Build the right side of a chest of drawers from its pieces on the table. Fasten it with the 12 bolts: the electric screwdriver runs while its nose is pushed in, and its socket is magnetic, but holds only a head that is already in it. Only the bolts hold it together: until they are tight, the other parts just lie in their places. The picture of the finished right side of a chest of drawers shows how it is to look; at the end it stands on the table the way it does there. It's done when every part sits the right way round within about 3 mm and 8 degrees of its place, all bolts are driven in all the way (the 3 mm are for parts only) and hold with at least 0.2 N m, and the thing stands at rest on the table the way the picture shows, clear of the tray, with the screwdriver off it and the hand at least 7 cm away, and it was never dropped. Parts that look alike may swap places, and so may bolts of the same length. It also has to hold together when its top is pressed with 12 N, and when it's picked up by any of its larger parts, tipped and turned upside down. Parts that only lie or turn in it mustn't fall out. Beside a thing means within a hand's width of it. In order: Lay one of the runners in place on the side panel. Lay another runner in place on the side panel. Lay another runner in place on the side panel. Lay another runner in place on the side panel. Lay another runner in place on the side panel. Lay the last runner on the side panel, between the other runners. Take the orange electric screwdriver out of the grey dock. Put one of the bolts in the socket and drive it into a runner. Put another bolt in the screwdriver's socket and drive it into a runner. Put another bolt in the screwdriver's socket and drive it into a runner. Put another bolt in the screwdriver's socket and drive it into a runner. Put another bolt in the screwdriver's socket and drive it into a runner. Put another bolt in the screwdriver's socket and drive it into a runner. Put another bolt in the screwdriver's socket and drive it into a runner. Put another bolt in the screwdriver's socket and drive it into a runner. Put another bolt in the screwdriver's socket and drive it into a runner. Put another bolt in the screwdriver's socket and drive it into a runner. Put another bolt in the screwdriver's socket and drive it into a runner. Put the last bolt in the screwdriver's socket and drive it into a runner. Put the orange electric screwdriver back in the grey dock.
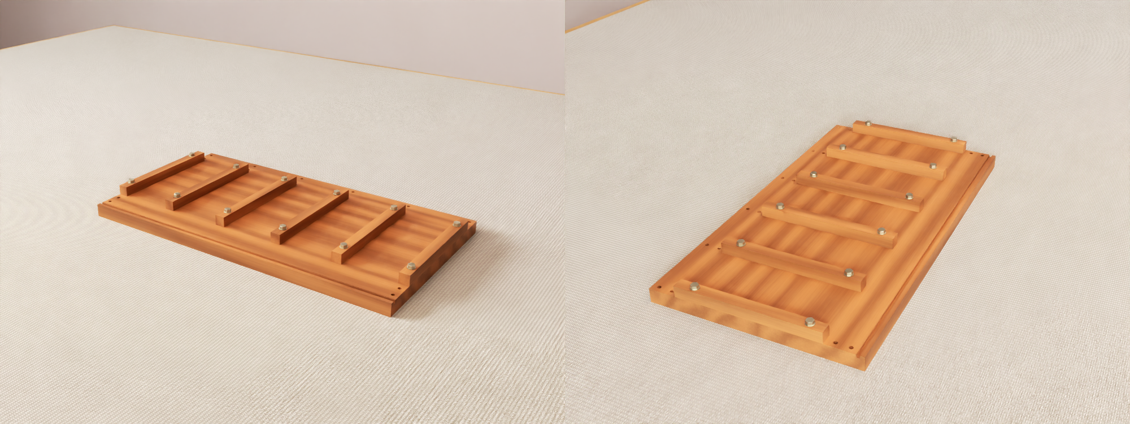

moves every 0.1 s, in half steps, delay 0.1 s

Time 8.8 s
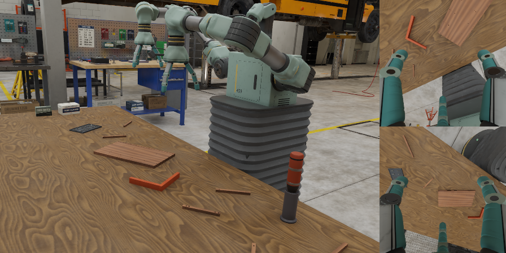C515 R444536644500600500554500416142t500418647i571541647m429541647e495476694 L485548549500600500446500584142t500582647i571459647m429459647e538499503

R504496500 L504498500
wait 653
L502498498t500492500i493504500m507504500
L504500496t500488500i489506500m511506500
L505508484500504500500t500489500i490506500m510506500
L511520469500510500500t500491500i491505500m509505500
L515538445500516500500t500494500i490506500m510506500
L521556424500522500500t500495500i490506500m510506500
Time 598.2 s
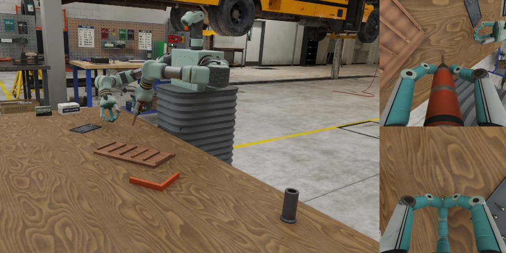C515 R399618673531582452412544519000t500492631i507504631m493504631e394572771 L440586614470582548433446550027t500522645i518490645m482490645e526538566

R534498501469462515500 L441490629505510512500t498472484e400508521
R520498502483480509500 L441488627505510512500t498472484
R510498501 L445492622505508510500t498472484
L450502608505506510500t498472484
L458514593503506508500t498472484
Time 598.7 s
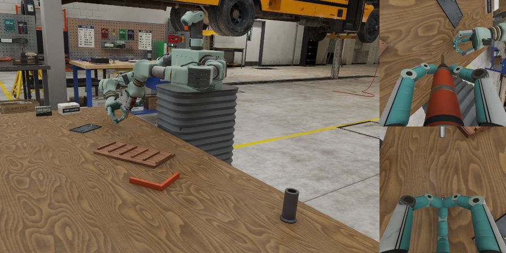C515 R406618673537574444407534484000t500492631i507504631m493504631e396575775 L428585639467578553441439553027t500522645i518490645m482490645e507540570

L466526571t498472484
L473534554t498472484
L481532536t498472484
L488526525t498472484
L495516516t498472484
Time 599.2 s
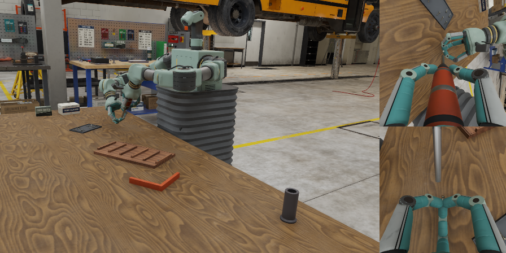C515 R406618673537574444407534484000t500492631i507504631m493504631e396575775 L421590653466576555444436553027t500522645i518490645m482490645e494544575

L499508508t498472484
Lt498472484
L502498500t498472484
Lt498472484
Lt498472484
Lt498472484
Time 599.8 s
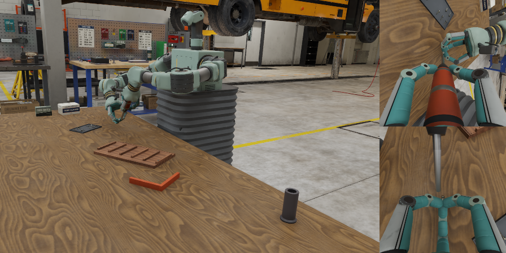C515 R406618673537574444407534484000t500492631i507504631m493504631e396575775 L419592655466576555444436553027t500522645i518490645m482490645e492546576

Lt498472484
Lt498472484i465520470
Lt498472484
Lt498472484
Lt498472484
Lt498472484
Lt498472484
Lt498472484
Lt498472484
Lt498472484
Lt498472484
Lt498472484
Lt498472484
Lt498472484
Lt498472484
Lt498472484
Lt498472484
Lt498472484
Lt498472484
Lt498472484
Lt498472484
Lt498472484
Lt498472484
Lt498472484
Lt498472484
Lt498472484
Lt498472484
Lt498472484
Lt498472484
Lt498472484
Lt498472484
Lt498472484
Lt498472484
Lt498472484
Lt498472484
Lt498472484
Lt498472484
Lt498472484
Lt498472484
Lt498472484
Lt498472484
Lt498472484
Lt498472484
Lt498472484
Lt498472484
Lt498472484
Lt498472484
Lt498472484
Lt498472484
Lt498472484
Lt498472484
Ri498497499 Lt498472484
Lt498472484
L502496500t498472484
Rt500504498 L500496500t498472484
L496496502t498472484
L492496503t499472484
Rt500503498i497498498 L490496503t499472484
Ri497498499 L490498503t499472484
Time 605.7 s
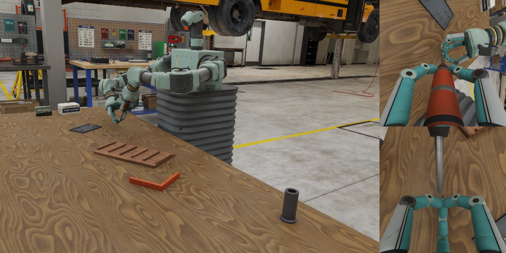C515 R406618673537574444407534484000t500492631i507504632m493504632e396575775 L419593655466576555444436553027t500522645i518490645m482490645e492546577

L494498503t499472484
R502496500 Lt499472484
Rt500504497 Lt499472484
L502496500t499472484
Lt499472484
Lt499472484
Lt499472484
Lt499472484
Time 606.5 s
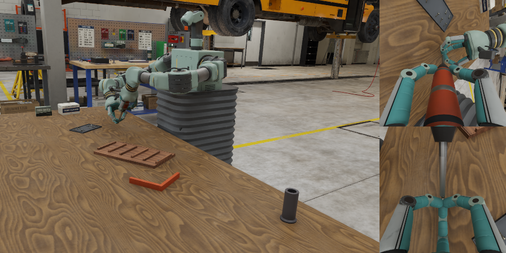C515 R406618673537574444407534484000t500492631i506504632m493504632e396575775 L417593656466576555444436553027t500522645i518490645m482490645e490546577

Lt499472484
Ri498498499 Lt499472484
Lt499472484
Lt499472484
Lt499472484
Lt499472484
Lt499472484
Lt499472484
Lt499472484
Lt499472484
Lt499472484
Ri499498500 Lt499472484
Lt499472484
Lt499472484
Lt499472484
Lt499472484
Lt499472484
Lt499472484
Lt499472484
Lt499472484
Lt499472484
Lt499472484
Lt499472484
Lt499472484
Lt499472484
Lt499472484
Lt499472484
Lt499472484
L502494500t499472484
Lt499472484
Lt499472484
Lt499472484
L502496498t499472484
Lt499472484
Lt499472484i464519470
Lt499472484
Lt499472484
Lt499472484
Lt499472484
Lt499472484
Lt499472484
Lt499472484
Lt499473484
Lt499473484
Lt499472484
Lt499472484
Lt499472484
Lt499473484
Lt499473484
Lt499472484
Lt499472484
Lt499472484i465520470
Lt499473484
Lt499472484
Lt499472484
Lt499472484
Lt499472484
Lt499472484
Lt499472484
L502496502t499472484
L502500504t499472484
L499502506t499472484
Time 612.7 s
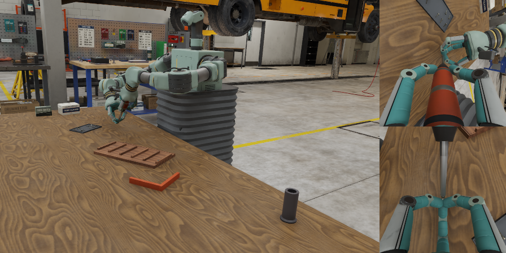C515 R406618673537574444407534484000t500492631i506504632m493504632e396575775 L416593656466576555444436553027t500522645i518490645m482490645e490546577

L500504504t499472484
Lt499472484
Rm504498497 Lt499473484
Lt499472484
Lt499472484
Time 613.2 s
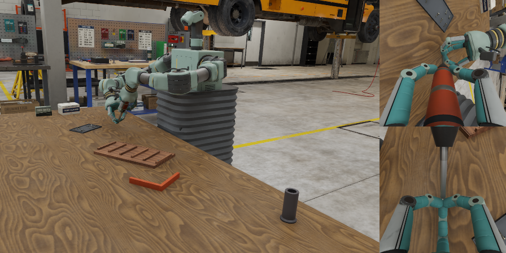C515 R406618673537574444407534484000t500492631i506504632m493504632e396575775 L416594656466576555444436553027t500522645i518490645m482490645e489547578

Lt499472484
L504492498t499472484
L504490496t499472484
L506488497t499472484
L506488495t499472484
Lt499472484
Lt499472484
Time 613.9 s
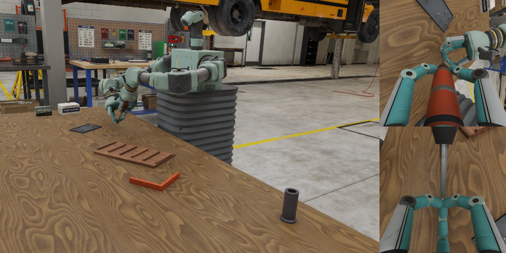C515 R406617673537574444407534484000t500492631i506504632m493504632e396575775 L416593656466576555444436553027t500522645i518490645m482490645e490547578

Lt499472484
Lt499472484
Lt499472484
Lt499472484
Lt499472484
Lt499472484
Lt499472484
Lt499472484
Lt499472484
Lt499472484
Lt499472484
Lt499472484
Lt499472484
Lt499472484
Lt499472484
Lt499472484
Lt499472484
Lt499472484
Lt499472484
Lt499472484
Lt499472484
Lt499473484
Lt499473484
Lt499472484
Lt499472484
Lt499472484
Lt499473484
Lt499473484
Lt499472484
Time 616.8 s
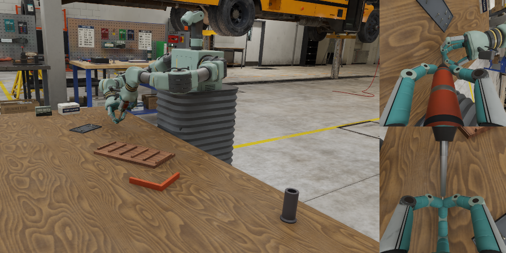C515 R406618673537574444407534484000t500492631i506504632m493504632e396575775 L417593656466576555444436553027t500522645i518490645m482490645e490546577

Lt499472484
Lt499472484
Lt499473484
Lt499473484
Lt499472484
Lt499472484i464519470
Lt499472484
Lt499473484
Lt499473484
Lt499473484
Lt499473484
Lt499473484
Lt499473484
Lt499473484i464520470
Lt499473484
Lt499473484
Lt499472484
Lt499472484
Lt499473484
Lt499473484
Lt499473484
Lt499473484
Lt499473484
Lt499473484
Lt499473484
Lt499473484
Lt499473484
Lt499473484
Lt499473484
Lt499473484
Lt499473484
Lt499473484
Lt499473484
Lt499473484
Lt499473484
Lt499473484
Lt499473484
Lt499473484
Lt499473484
Lt499473484
Lt499473484
Lt499473484
Lt499473484
Lt499473484
Lt499473484
Lt499473484
Lt499473484
Lt499473484
Lt499473484
Lt499473484
Lt499473484
Lt499473484
Lt499473484
Lt499473484
Lt499473484
Lt499473484
Lt499473484
Lt499473484
Lt499473484
Lt499473484
Lt499473484
Lt499473484
Lt499473484
Lt499473484
Lt499473484
Lt499473484
Lt499473484
Lt499473484
Lt499473484
Lt499473484
Lt499473484
Lt499473484
Lt499473484
Lt499473484
Lt499473484
Lt499473484
Lt499473484
Rt500502499i499499500m502499499 L502496500t499473484
Rt500499500i500500501m499500500 L502494502t499473484
R502498500t500498500i501501500m498501500 Lt499473484
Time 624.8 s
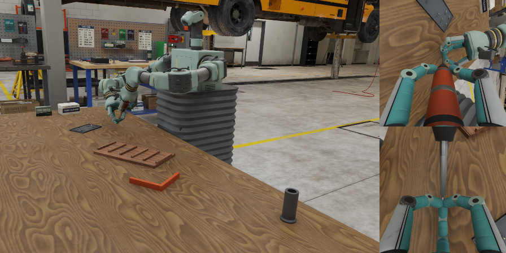C515 R406618673537574444407534484000t500492632i506504632m493504632e396575775 L417593656466576555444436553027t500522645i518490645m482490645e490546577

Rt500497500i503502500m497502500 L504492500t499473484
Rt500496500i504502500m497502500 L506488495t499473484
Rt500496500i505503500m496502500 L511480489t499473484
Rt500496500 L522474474498498498500t499473484
L534470457496496496500t499473484
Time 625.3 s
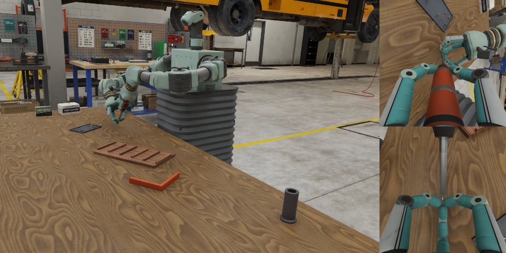C515 R406618673537574444407534484009t500488632i510506632m489506632e396575775 L417592655466576555444436553027t500522645i518490645m482490645e491546577

R504498500t500499501i502500501 L552472434491494489500t499473484e553460472
R502500500e500508496 L568474414487492485500t499473484
R500504504502502500500t500500501 L581480399484490481500t499473484e579448467
R493510507504504498500e500512498 L588484391482490478500t499473484
R481508510514516495500 L590484387480490478500t499473484
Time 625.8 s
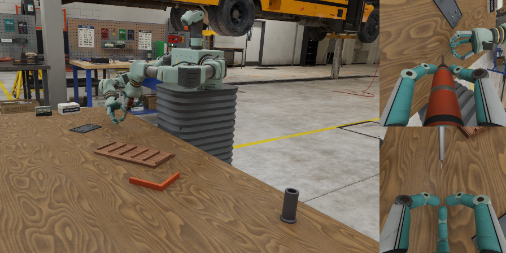C515 R406618673537574444407534484013t500485633i513507633m487507632e397575775 L426588643469581549438443554027t500522645i518490645m482490645e501539572

R469508511527530488500 L590484387478488478500t499473484
R455500506542550484500 L590484387478488478500t499473484
R444492499554570479500 L590484387478488480500t499473484e585458487
R436486494562586477500 L590486385478488480500t499473484
R430480492566596480500 L592488386478486480500t499473484
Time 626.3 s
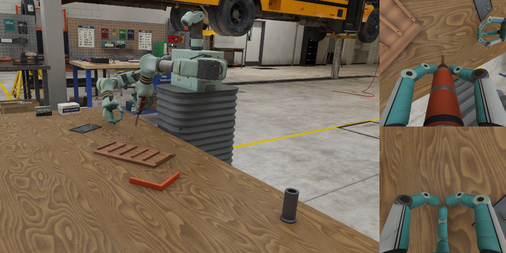C515 R399620675531582451410542511014t500485633i513507633m487507632e395573773 L444586620478591535427460555027t500522645i518490645m482490645e519531567

R431478490566602484500 L592488386478486480500t499473484
R429476490563606487500 L592486386478486480500t499473484
R429478490559610493500 L590486385478486480500t499473484
R429478490554612499500 L588486385475486482500t499473484
R430482492550608506500 L586486387475486482500t499473484
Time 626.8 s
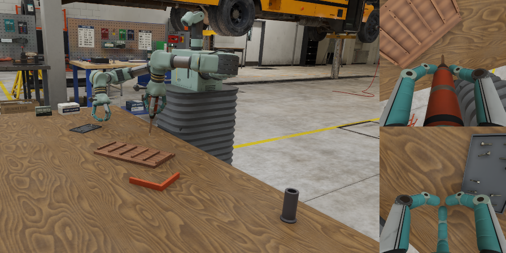C515 R387617673518594472441533574014t500485633i513507633m487507632e389565758 L460584599486597522419476553027t500522645i518490645m482490645e537527566

R436486492543602510500 L586486389475486482500t499473484
R446496495535586511500 L581492397477488484500t499473484
R460506497525566510500 L572502410479488486500t499473484e545496508
R476510500515542507500 L556516433483492488500t499473484
R488510501 L534528459t499473484
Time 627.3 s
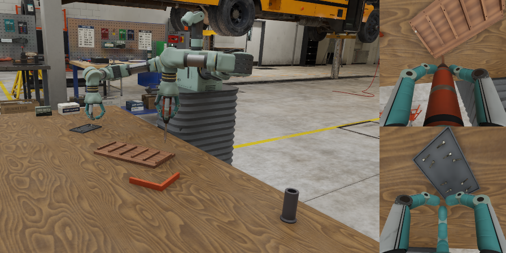C515 R373615672502600496507503600014t500485633i513507633m487507632e386558743 L478583575496600505412494547027t500522645i518490645m482490645e550526568

L518528479t499473484
R498502504502502502500 L507520493t499473484
L502510498t499473484
Lt499473484
R502498502500500500500 Lt499473484m537519469
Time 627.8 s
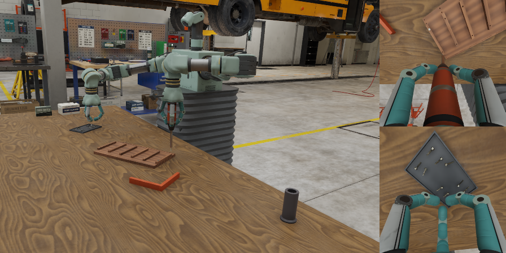C515 R371617672500600500516500599014t500485633i513507633m487507632e387559741 L482589569500600501411500546026t500522645i518490645m482490645e553527568

Lt499473484
Lt499473484
Lt499473484
Lt499473484
Lt499473484
Lt499473484
Lt499473484
Lt499473484
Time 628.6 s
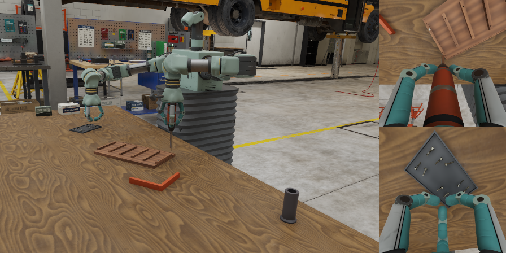C515 R371617672500600500517500599014t500485633i513507633m487507632e387559741 L482589569500600500411500546026t500522645i518490645m482490645e553527568

Lt499473484
Lt499473484
Lt499473484
Lt499473484
Lt499473484
Lt499473484i464519469
Lt499473484
Lt499473484
Lt499473484
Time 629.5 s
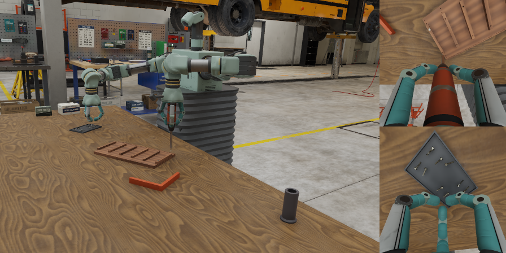C515 R371617672500600500516500599014t500485633i513507633m487507632e387559741 L482589569500600500411500546026t500522645i518490645m482490645e553527568

Lt499473484
Lt499473484
Lt499473484
Lt499473484
Lt499473484
Lt499473484
Lt499473484
Lt499473484
Lt499473484
Lt499473484
L500496502t499473484
L498500500t499473484
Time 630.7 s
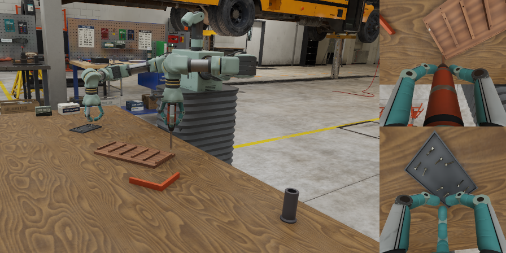C515 R371617672500600500516500599014t500485633i513507633m487507632e387559741 L482589569500600500411500546026t500522645i518490645m482490645e553527568

L494504499t499473484
L494506499t499473484
L494506499t499473484
Lt499473484
L500500502t499473484
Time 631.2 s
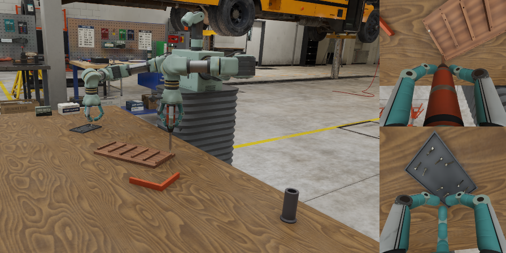C515 R371617672500600500516500599014t500485633i513507633m487507632e387559741 L481591569500600500411500546026t500522645i518490645m482490645e552528568

Lt499473484
Lt499473484
Lt499473484
Lt499473484
Lt499473484
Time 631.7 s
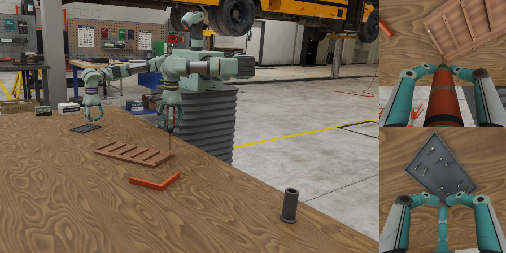C515 R371617672500600500516500599014t500485633i513507633m487507632e387559741 L481591569500600500411500546026t500522645i518490645m482490645e552528568

Lt499473484
Lt499473484
Lt499473484
L500498502t499473484
L500502502t499473484
L500504502t499473484
Lt499473484
Lt499473484
Lt499473484
